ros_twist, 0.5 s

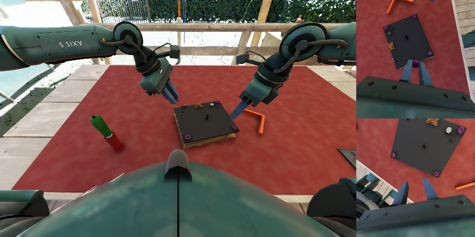R 375 -192 203, 1 23 -97, 74 -65 -15, 38. L 431 15 214, 0 -50 -87, -93 32 -18, 18. Base. Head 0 50. Camera 106 0 488, 64 0 -77, 0 -100 0

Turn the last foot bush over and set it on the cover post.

right_twist: {linear: {x: 0.027, y: -0.114, z: -0.085}, angular: {x: -0.37, y: 0.00, z: 0.00}}
right_gripper: {position: 0.038}
left_twist: {linear: {x: 0.149, y: -0.019, z: -0.145}, angular: {x: 0.85, y: 0.11, z: 0.37}}
left_gripper: {position: 0.000}
cmd_vel: {linear: {x: 0.000, y: 0.000}, angular: {z: 0.000}}
head: {pan: 0.00, tilt: 0.00}
